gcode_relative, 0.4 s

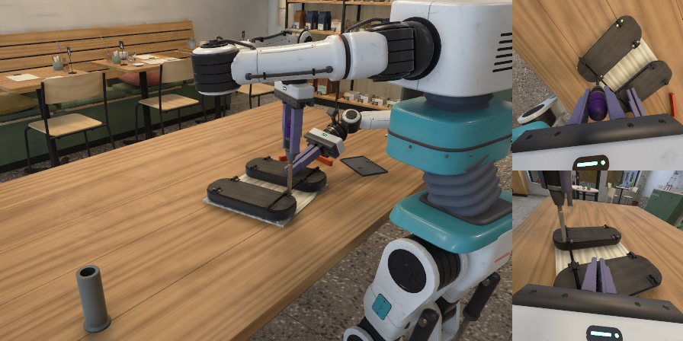R 427 151 59, 1 90 -44, 100 0 0, 6. L 323 237 185, 0 1 -100, 98 -20 0, 32. Base. Camera -483 880 565, 76 -51 -40, -55 -83 0

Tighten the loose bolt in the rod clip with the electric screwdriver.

T1 G91 G1 X0.0 Y0.0 Z0.0 A0.0 B0.0 C0.0 S8.0
T2 G91 G1 X-0.3 Y-0.1 Z-3.8 A0.0 B0.0 C0.0 S0.0
